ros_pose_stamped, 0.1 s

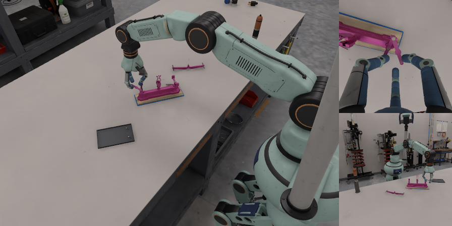R 663 33 86, 0 1 -100, 77 64 1, 32, tips 0 -24 147, 21 12 147, -20 12 146. Base. Camera -14 649 836, 42 -54 -73, -79 -61 -1
pose: {position: {x: 0.6634, y: 0.0328, z: 0.0861}, orientation: {x: -0.423, y: -0.906, z: -0.004, w: 0.002}}
gripper: {position: 0.0318}
thumb: {thumb_x: 0.0000, thumb_y: -0.0241, thumb_z: 0.1468}
index: {index_x: 0.0208, index_y: 0.0119, index_z: 0.1468}
middle: {middle_x: -0.0204, middle_y: 0.0118, middle_z: 0.1464}
base: {forward: 0.0000, left: 0.0000, turn_left: 0.000}

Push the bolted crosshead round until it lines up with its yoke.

pose: {position: {x: 0.6629, y: 0.0301, z: 0.0861}, orientation: {x: -0.426, y: -0.905, z: -0.004, w: 0.002}}
gripper: {position: 0.0171}
thumb: {thumb_x: 0.0000, thumb_y: -0.0242, thumb_z: 0.1469}
index: {index_x: 0.0131, index_y: 0.0062, index_z: 0.1437}
middle: {middle_x: -0.0211, middle_y: 0.0123, middle_z: 0.1463}
